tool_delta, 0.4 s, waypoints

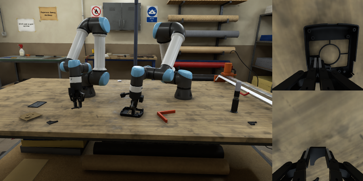R -393 444 1177, 5 99 -14, 86 -11 -49, 37. L -13 465 1116, -9 99 13, 27 -10 96, 1. Camera 1260, 0 28 96, 100 -1 0

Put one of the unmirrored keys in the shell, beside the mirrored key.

R500500500500500500490 L498498500500500500499
